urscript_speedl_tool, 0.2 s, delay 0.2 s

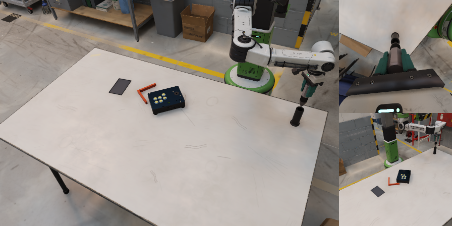R 577 906 938, 0 100 1, -18 -1 98, 33. Base. Camera 1897, -7 73 68, 100 9 0

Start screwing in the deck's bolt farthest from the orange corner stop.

speedl(in_tool([0.011, 0.003, -0.177, 0.00, 0.00, 0.02]), a=5)
rq_move(255)
set_base([0.000, 0.000, 0.00])
